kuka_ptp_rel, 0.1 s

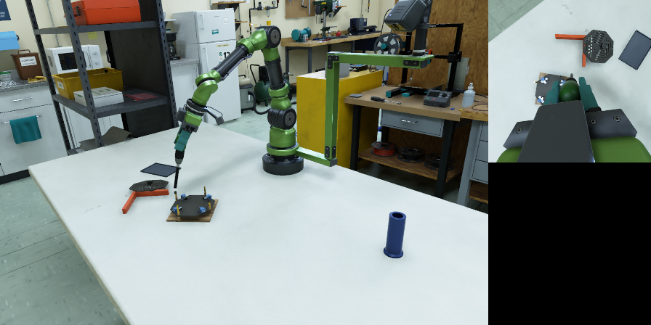R joints 0 7 5 110 -43 50 37, 440 -36 215, 41 -30 -86, -47 -88 9, 36. Camera 946 965 590, -56 -73 -38, -77 63 -6

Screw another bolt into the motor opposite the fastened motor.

PTP_REL {A1 2.89, A2 1.38, A3 -0.81, A4 -2.59, A5 4.54, A6 0.45, A7 -5.30}
GRIP(0.0)
